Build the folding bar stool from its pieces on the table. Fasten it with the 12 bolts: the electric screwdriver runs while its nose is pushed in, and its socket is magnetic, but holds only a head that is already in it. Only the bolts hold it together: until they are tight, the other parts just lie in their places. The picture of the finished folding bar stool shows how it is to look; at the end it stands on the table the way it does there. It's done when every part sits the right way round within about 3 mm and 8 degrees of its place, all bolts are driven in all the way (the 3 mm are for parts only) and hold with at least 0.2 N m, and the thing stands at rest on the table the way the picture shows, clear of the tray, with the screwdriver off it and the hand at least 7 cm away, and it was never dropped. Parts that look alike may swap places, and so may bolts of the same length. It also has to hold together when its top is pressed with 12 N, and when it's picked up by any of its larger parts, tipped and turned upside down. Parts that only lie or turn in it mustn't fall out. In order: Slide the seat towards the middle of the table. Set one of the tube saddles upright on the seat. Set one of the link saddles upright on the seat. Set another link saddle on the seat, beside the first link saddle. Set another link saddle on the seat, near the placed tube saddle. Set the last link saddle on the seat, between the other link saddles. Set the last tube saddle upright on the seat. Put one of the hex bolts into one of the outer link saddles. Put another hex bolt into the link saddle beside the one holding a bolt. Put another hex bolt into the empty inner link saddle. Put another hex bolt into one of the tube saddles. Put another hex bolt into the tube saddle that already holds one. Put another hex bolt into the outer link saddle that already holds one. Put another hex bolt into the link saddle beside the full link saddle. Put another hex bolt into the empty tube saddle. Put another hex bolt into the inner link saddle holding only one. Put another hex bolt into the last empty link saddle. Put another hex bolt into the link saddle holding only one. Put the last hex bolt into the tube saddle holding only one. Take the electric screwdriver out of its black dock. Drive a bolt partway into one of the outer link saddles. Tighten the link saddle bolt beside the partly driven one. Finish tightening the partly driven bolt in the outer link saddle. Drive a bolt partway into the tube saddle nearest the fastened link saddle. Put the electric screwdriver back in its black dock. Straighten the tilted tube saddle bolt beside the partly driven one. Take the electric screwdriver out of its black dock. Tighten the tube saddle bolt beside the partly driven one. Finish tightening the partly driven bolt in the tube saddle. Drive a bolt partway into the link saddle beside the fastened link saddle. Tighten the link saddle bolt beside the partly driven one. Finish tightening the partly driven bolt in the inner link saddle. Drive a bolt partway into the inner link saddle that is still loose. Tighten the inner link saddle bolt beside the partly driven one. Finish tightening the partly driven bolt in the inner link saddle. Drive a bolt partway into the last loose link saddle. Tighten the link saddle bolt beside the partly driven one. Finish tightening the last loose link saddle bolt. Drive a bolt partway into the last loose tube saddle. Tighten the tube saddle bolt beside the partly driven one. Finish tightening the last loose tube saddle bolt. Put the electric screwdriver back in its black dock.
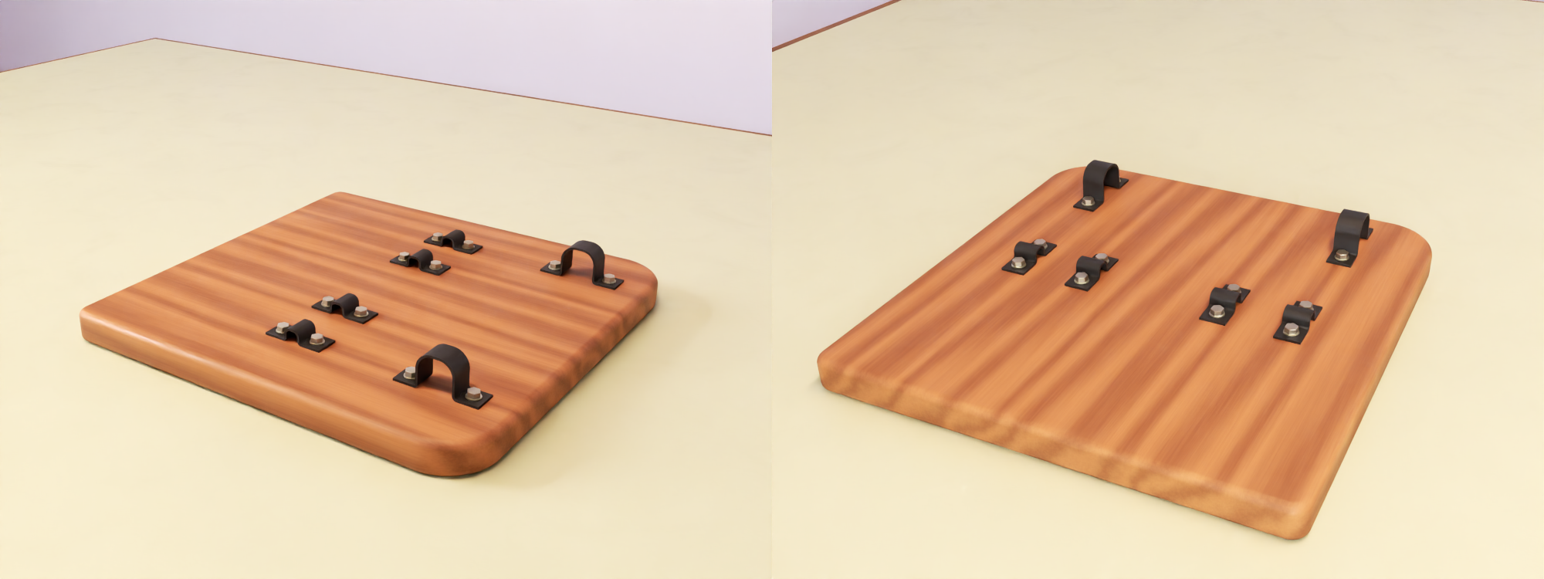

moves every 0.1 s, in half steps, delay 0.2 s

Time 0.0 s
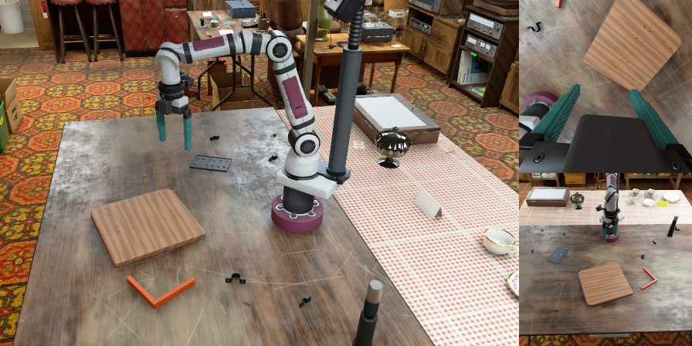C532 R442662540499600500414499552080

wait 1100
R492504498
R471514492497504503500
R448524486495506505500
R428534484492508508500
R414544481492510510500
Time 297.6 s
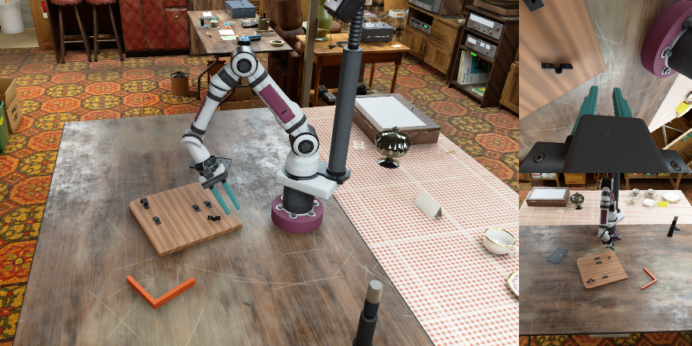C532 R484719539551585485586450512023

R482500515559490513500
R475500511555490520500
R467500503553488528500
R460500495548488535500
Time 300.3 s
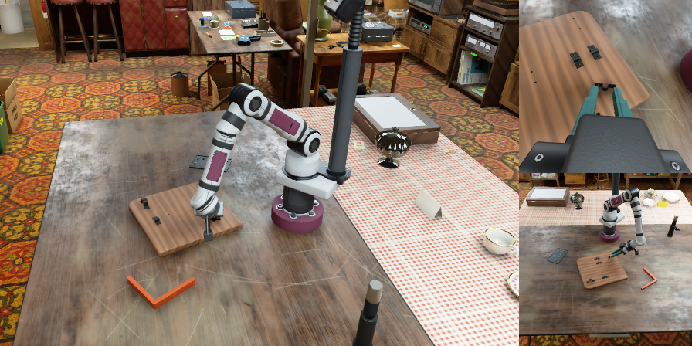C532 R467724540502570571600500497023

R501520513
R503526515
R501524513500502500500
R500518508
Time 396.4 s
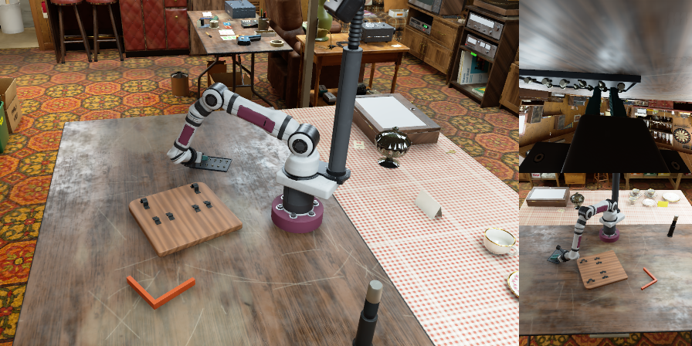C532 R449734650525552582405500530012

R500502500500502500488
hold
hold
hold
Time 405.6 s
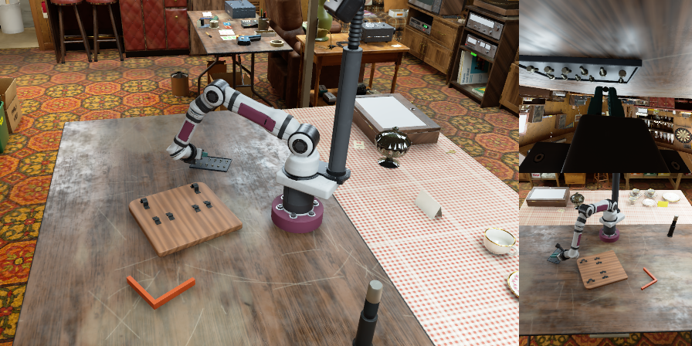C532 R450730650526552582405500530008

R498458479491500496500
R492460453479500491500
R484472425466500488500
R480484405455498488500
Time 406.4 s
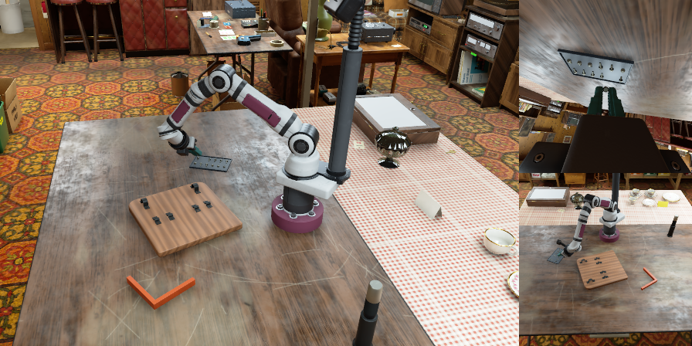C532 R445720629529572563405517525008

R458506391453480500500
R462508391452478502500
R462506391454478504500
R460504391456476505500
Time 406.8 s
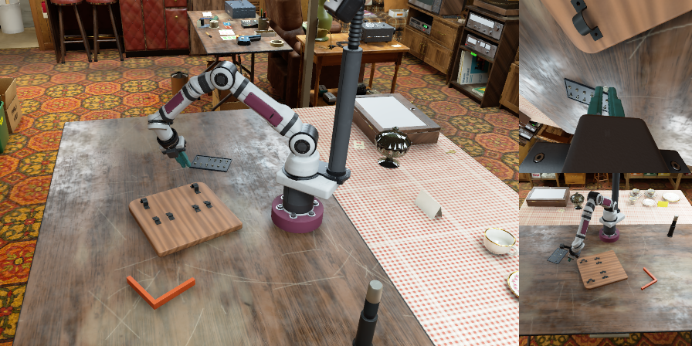C532 R437720607525588539403525505008

R461500389456476505500
R463500388456474507500
R467502388457474509500
R471500389459474511500
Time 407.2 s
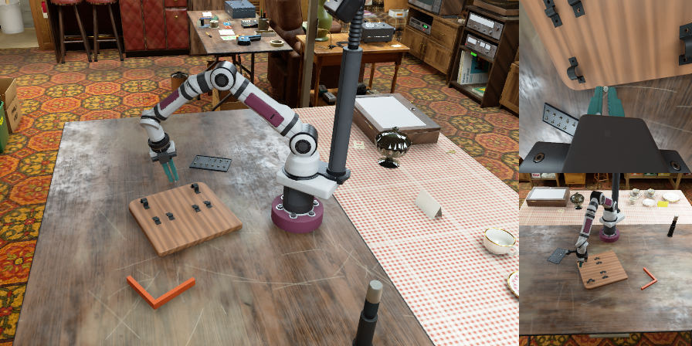C532 R429721584519597514404521481008

R473498388459474511500
R476502392461476512500
R481510402465478511500
R488524434474486509500
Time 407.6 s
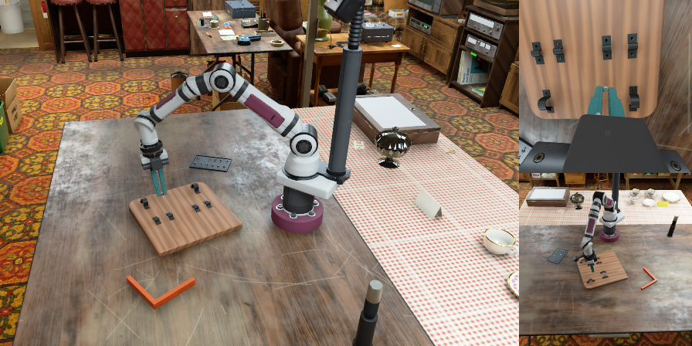C532 R423721561512599489409507459008

R495536466485494505500
R499530487
hold
hold
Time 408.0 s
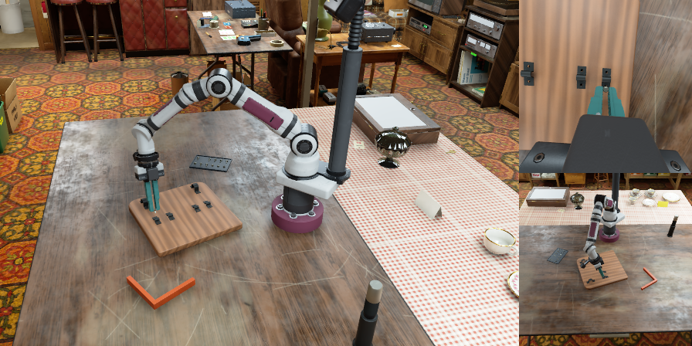C532 R421726546509596472414494449008

hold
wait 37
R500506500
R498512500
R498512502
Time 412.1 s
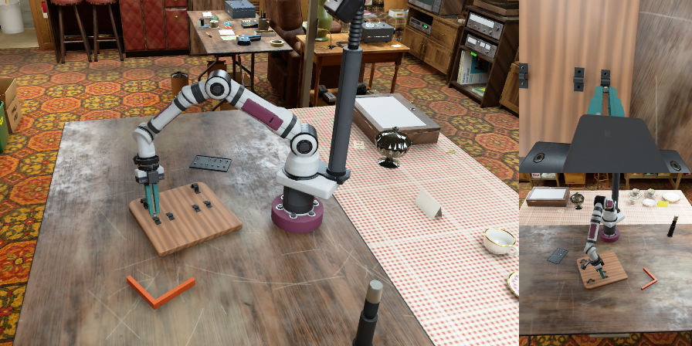C532 R420727546509596472414493449008

hold
hold
hold
hold
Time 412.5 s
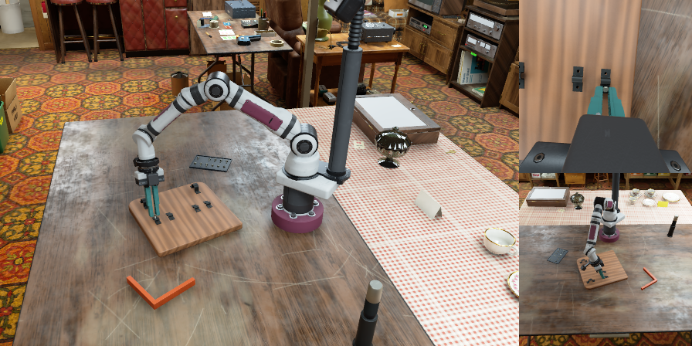C532 R420729546509596472414493449008

hold
R500502500
R498504500
R498504502
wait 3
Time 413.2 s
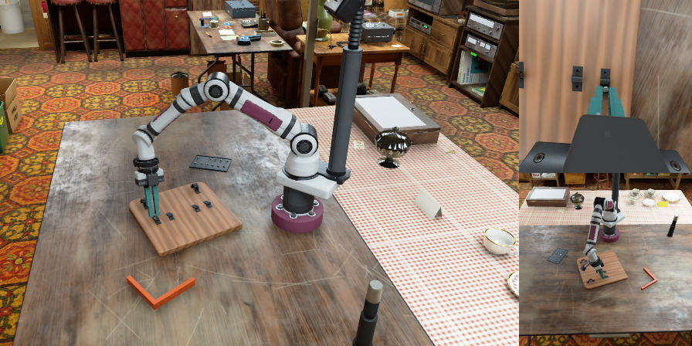C532 R420730546509595472414493449008

hold
hold
hold
R502504500
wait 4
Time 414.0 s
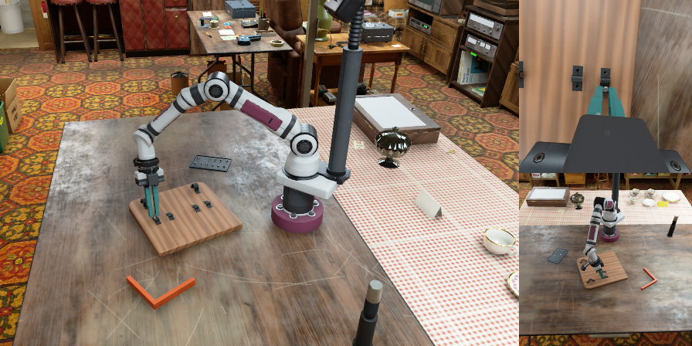C532 R420730546509596472414493449008

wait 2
R500502500
R500504498
R502504498
hold
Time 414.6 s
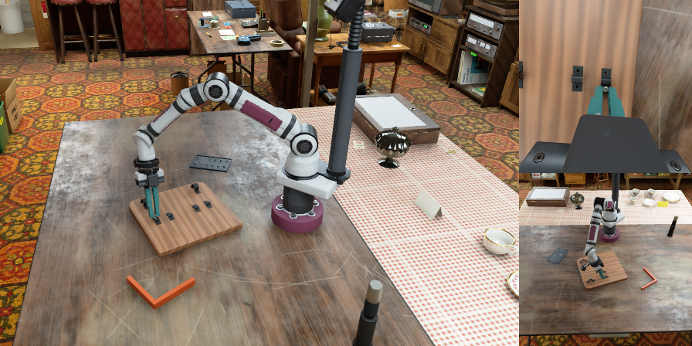C532 R420730546509596472414493449008

hold
hold
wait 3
R500500500500500500515
R500500500500500500505
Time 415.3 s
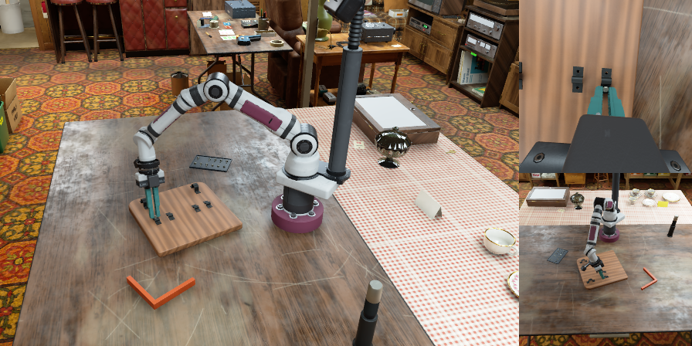C532 R420731546509596472414493449008

hold
hold
hold
hold
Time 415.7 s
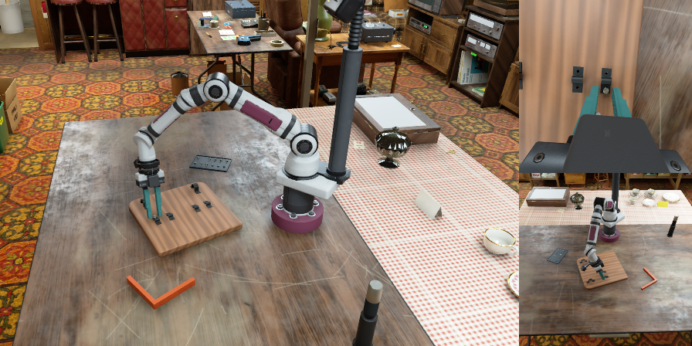C532 R420731546509596472414493449014

hold
hold
hold
hold
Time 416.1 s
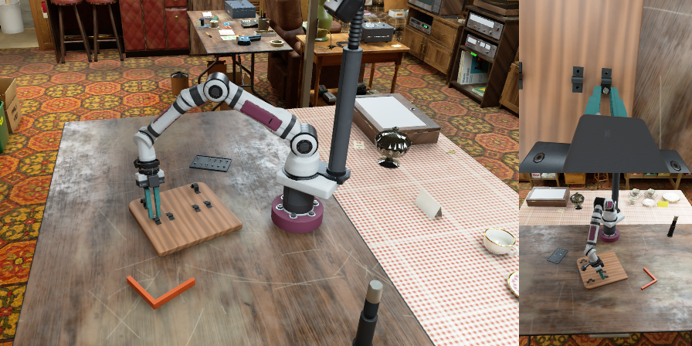C532 R420731546509596472414493449013

hold
hold
hold
hold
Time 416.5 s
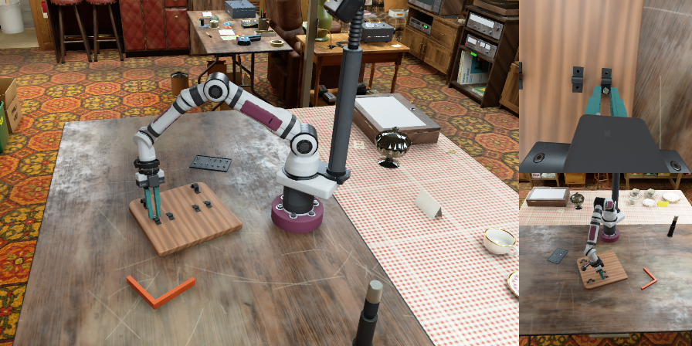C532 R420731546509596472414493449013

hold
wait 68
R498492502
R497482503
R499468512502502498500
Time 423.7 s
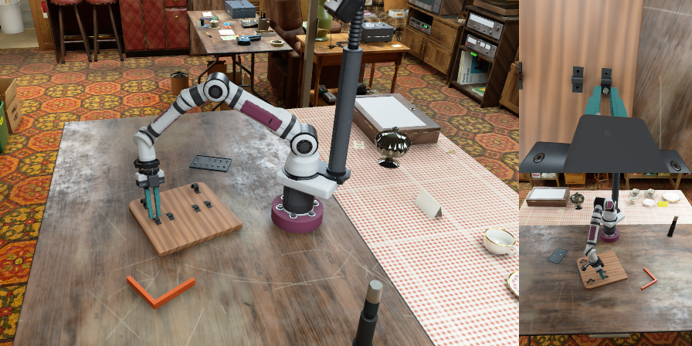C532 R420731546509596472414493449013

R503460523507504497500
R517466545518512494500
R536480569529520488503
R549490586538524486500
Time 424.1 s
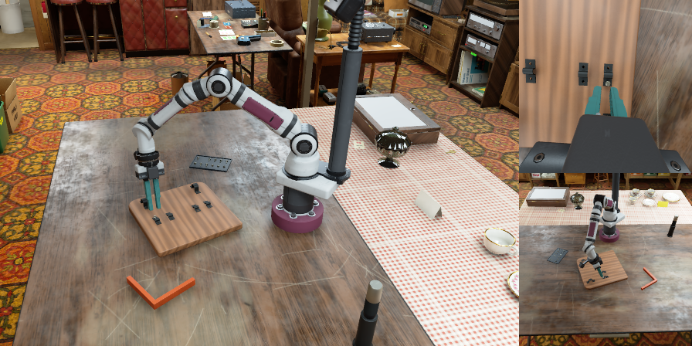C532 R421724550509596475413496451013

R553490594542528485500
R555490594544528485496
R555490594546528488500
R555492594547526490500
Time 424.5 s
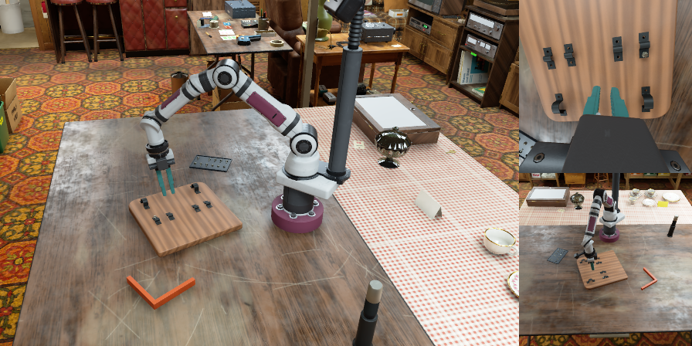C532 R431721568515599499406514470016

R555490594547526492500
R556490592548526494500
R554490592550524495500
R553490594554520497500
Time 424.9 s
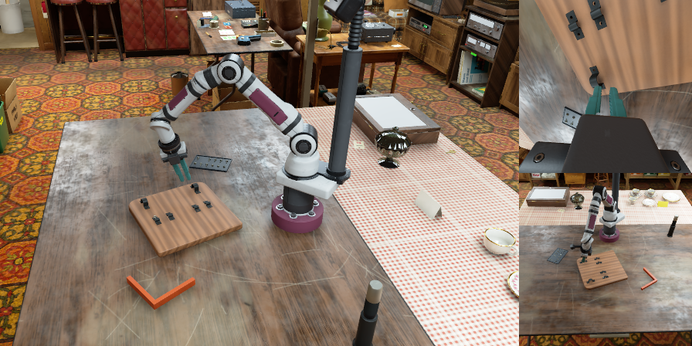C532 R442719588523594526403525495012

R555492596555518502500
R555494596554514504500
R552498591554510506500
R544508581553504510500
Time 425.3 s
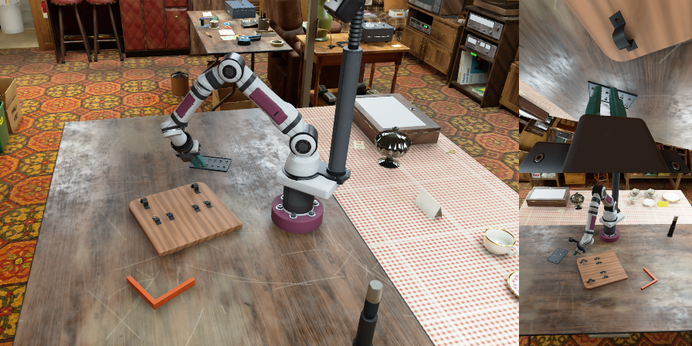C532 R454717607528579554404522519012

R534520571548498513500
R523538556536492512500
R513554544526490512500
R509554533515492507500
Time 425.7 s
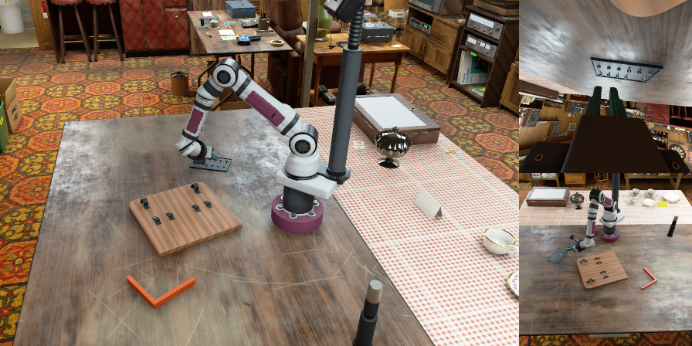C532 R462719624524559577404506526012

R505546524507496504500
R503530515
hold
hold
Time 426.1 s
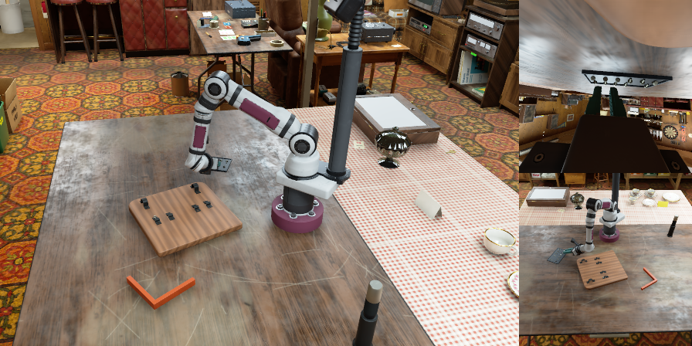C532 R463729630518552584402499522012

hold
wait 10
R500502500
R501506506500502500500
R503512515500504500500
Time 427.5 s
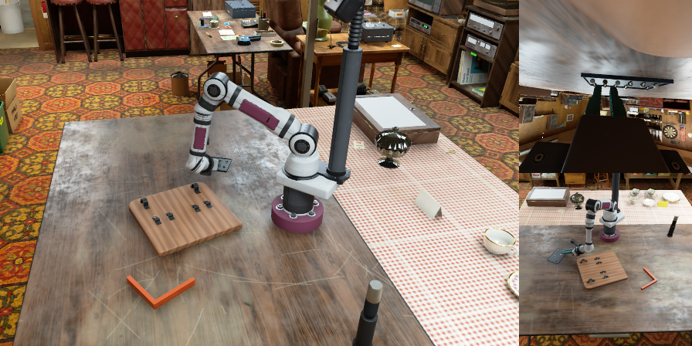C532 R463730631518552584402499522012

R506514520500506500500
R505516522500506500500
R506514520
R503510515
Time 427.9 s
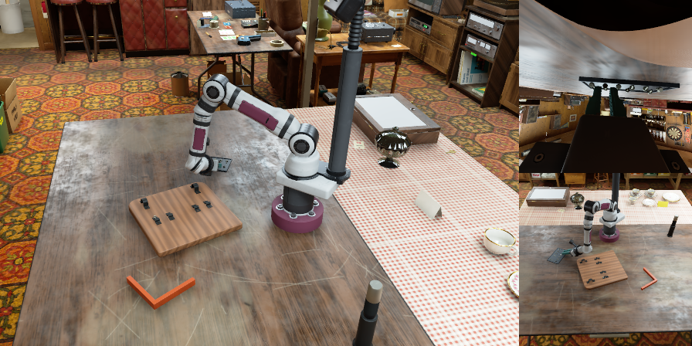C532 R464732634521552583403499525012

R502506509
hold
hold
hold
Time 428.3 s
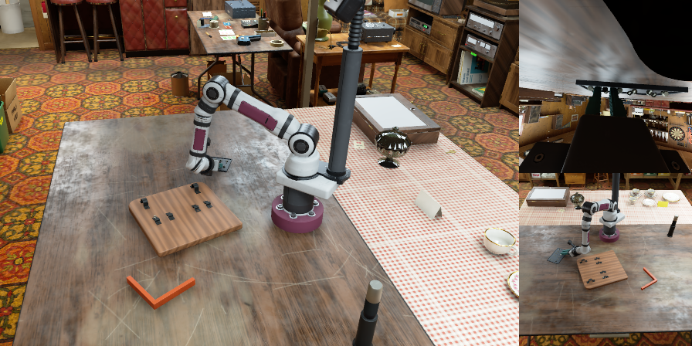C532 R465734637522552583403499526012

hold
R500504500498500500488
hold
hold
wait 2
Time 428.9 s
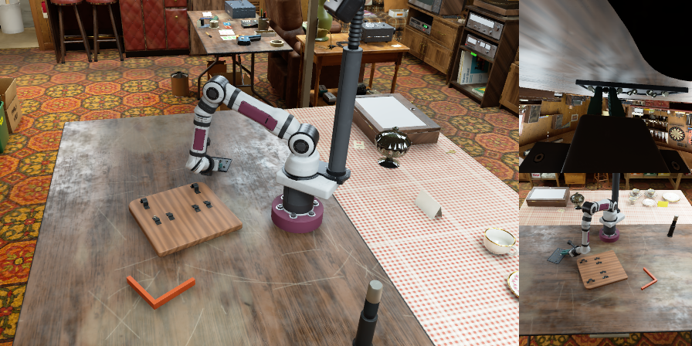C532 R465734637522552583403500526008

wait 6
R500500500
R500492500
R502484500
R502480500
R500484500
hold
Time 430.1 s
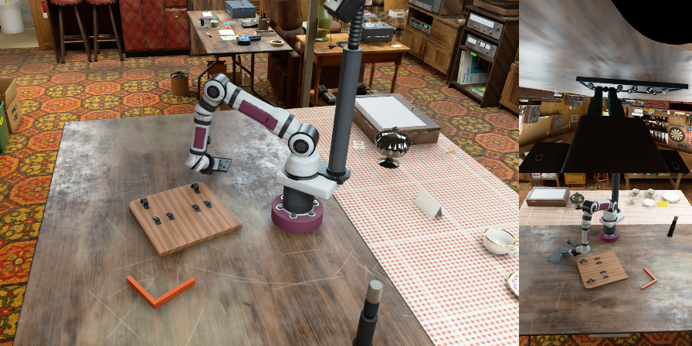C532 R465732637522552582403500526008

hold
hold
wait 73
R500492500
R500482500
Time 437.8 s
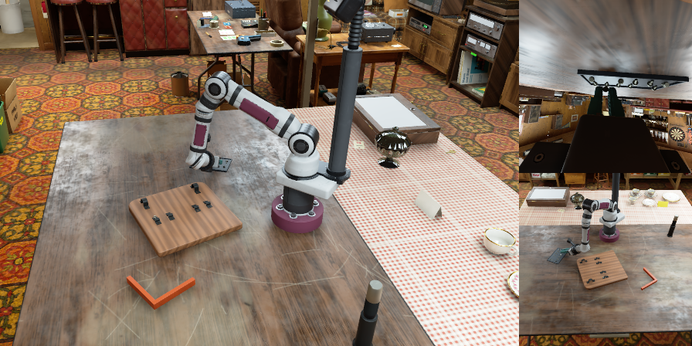C532 R465730637522552583403500526008

R501468496498502500500
R503456488495504495500
R502454472484506488500
R502464451473508482500
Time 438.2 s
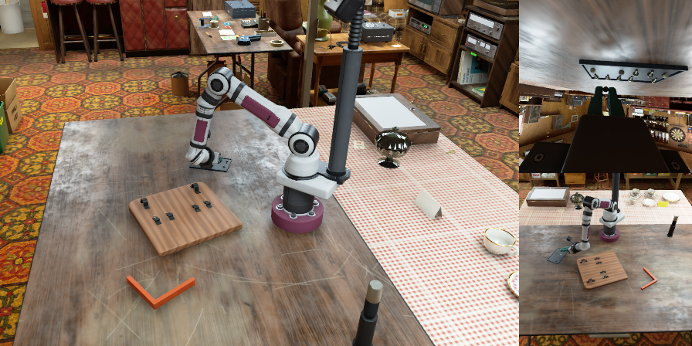C532 R465725636522553582404500526008

R493476429460504479500
R480488414449500481500
R468498403444494486500
R458506394441490489500
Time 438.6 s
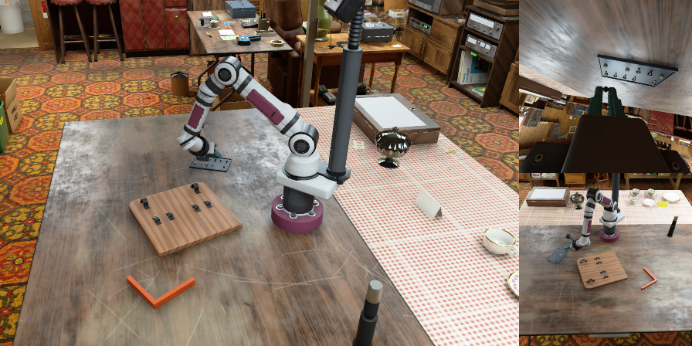C532 R464718624532566568405519527008

R449508395440484493500
R445510394441480499500
R445510394444478504500
R444508391445476506500
